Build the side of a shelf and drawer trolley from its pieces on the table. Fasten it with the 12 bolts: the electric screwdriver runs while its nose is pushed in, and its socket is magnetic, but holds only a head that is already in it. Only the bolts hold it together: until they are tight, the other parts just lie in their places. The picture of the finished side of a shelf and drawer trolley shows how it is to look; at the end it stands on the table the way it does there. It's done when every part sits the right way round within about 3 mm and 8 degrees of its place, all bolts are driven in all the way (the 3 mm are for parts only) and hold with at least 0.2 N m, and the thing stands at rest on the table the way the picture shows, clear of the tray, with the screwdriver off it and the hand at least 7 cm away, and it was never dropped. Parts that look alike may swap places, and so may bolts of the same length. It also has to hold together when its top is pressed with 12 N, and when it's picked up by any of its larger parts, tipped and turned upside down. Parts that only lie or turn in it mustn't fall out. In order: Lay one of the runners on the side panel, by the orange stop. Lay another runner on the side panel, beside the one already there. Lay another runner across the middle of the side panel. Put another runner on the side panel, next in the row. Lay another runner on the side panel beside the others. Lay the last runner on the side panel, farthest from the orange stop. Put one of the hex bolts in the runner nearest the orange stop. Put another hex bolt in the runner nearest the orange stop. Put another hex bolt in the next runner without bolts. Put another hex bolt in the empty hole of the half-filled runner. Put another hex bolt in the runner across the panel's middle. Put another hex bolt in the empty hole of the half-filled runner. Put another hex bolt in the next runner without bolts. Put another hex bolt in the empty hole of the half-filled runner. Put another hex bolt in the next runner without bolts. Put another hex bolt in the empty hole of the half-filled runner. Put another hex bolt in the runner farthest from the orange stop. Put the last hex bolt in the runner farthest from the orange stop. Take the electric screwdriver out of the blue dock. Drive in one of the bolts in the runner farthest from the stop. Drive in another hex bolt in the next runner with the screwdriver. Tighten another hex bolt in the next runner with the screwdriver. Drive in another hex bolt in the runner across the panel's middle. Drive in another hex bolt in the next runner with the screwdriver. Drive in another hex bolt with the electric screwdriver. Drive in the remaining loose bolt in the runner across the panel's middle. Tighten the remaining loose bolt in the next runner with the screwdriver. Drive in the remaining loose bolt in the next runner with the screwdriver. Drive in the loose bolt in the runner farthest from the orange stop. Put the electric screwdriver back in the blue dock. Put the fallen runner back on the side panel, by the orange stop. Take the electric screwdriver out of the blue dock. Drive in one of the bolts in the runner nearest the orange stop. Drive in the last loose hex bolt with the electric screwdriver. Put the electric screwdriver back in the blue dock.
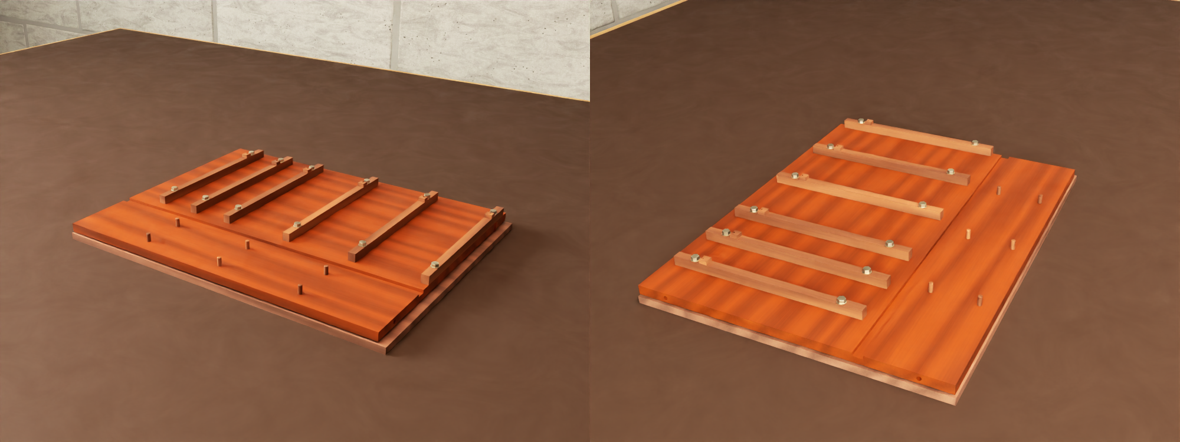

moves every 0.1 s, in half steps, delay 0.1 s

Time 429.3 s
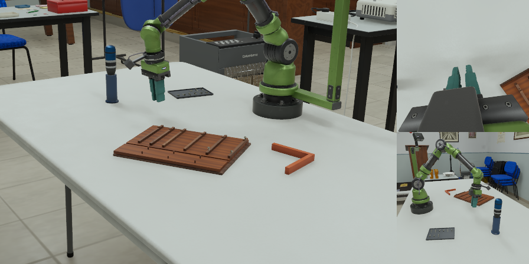C519 R471636712510599508561500420014e530535704

R507496556507536489500
R508498552505536489500
R508500552505536489504
R509498550506536487497
R511498551504536487500
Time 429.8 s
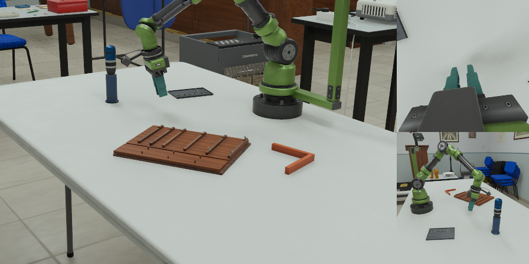C519 R473636727523597508530500405019e524538706

R513500549501534488500
R514502545501536488500
R514502545501536488500
R514500545501534488500
R516500546499536487500
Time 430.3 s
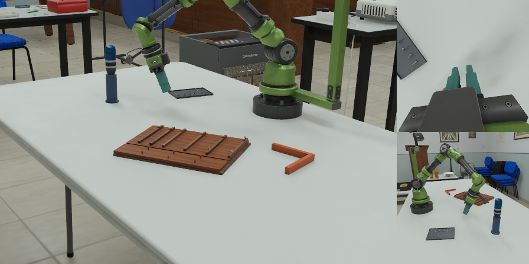C519 R477635740536593499497500400016e517542711

R518500547497536487500
R521502545497536489500
R522502541497534489500
R522500541495534488500
R522500541495536488500
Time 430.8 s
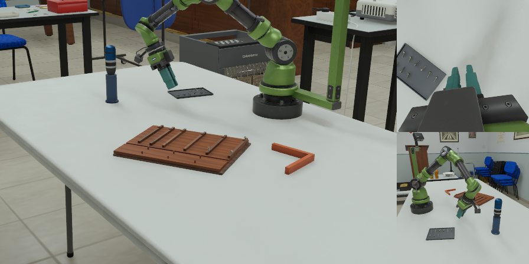C519 R482636752544588483464500407016e511547719

R522500539495536488500e489510547
R525500538494536490500
R527500538492536490500
R527502538492536490500
R526502540492534492500
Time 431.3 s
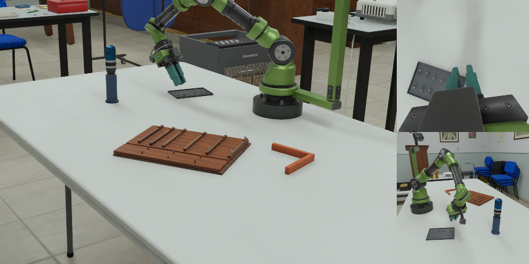C519 R489636763543581460432500427016e508551734

R527500538489534493500
R529502537489536493500
R532504536489536493500
R534508534489534493500
R531516529491532493500
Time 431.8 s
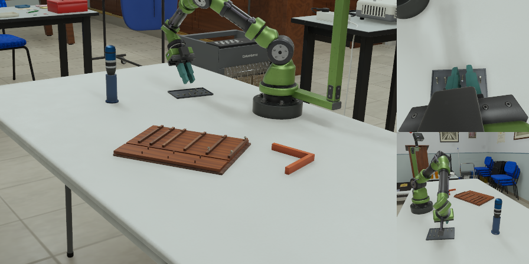C519 R497636773532575442413499451016e508554745

R523526521493524496500
R517530513494516498500
R509520505
hold
hold
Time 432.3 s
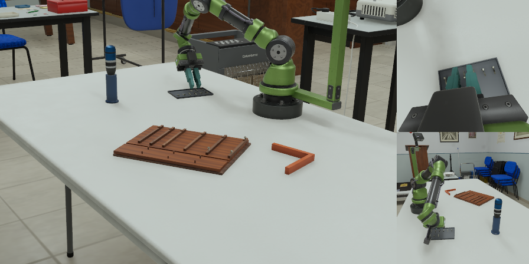C519 R501642777524570433406499466016e508558753

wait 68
R500500500500500500497
R500508500500500500507
R502520501501498498500
R502524501
R502520499500498500500
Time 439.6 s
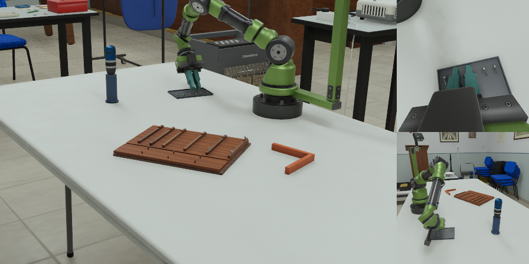C519 R502644777525571434406500465013e507560753

R500512500
hold
R500500500500500500503
hold
R500500500500500500496
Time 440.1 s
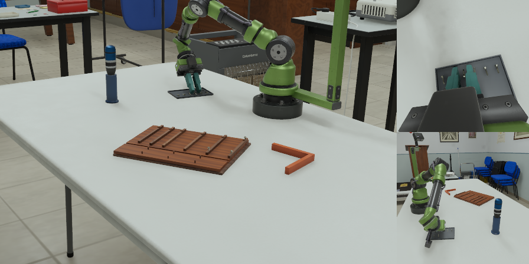C519 R502646776526571434407500464016e506562754

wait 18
R500500500500500500488
hold
hold
hold
hold
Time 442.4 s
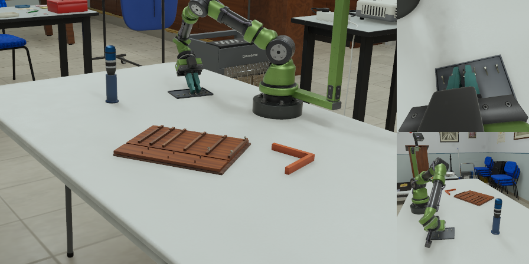C519 R502647777525571434407500464007e506562754

hold
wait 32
R499490498502498501500
R494462490504492501500
R488444482506484502500
R482452474508474502500
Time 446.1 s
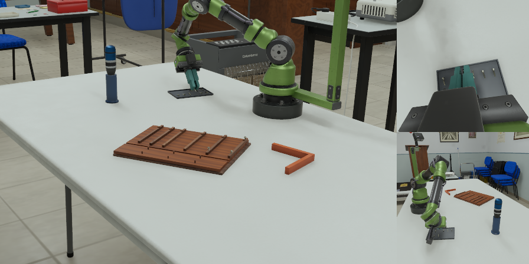C519 R500640774529573438409500458006e507556749

R476468466511468505500
R473480463511466507500
R473488462510466509500
R474492458510464509500
R477494456510464509500
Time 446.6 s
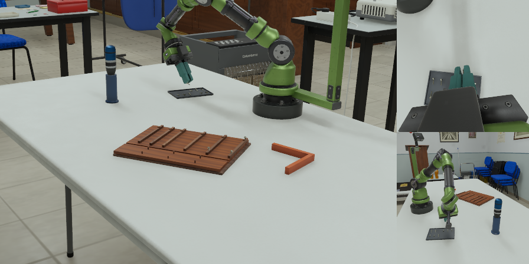C519 R494634766540580454425500434006e508550737

R479498457509466511500e516476450
R481498455509466511500
R481498455508466510500
R481498455507464512500
R484498454505464514500
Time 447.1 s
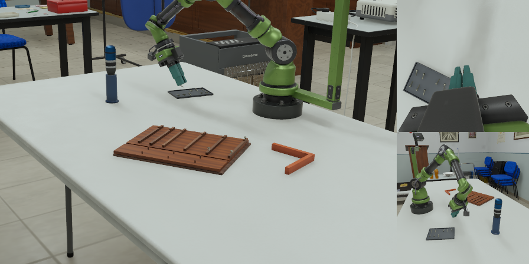C519 R488634752543588478453500411006e514544721

R486498453505466512500
R489498451505466512500
R490498452505464514500
R490498454502464515500
R492498454500466515500
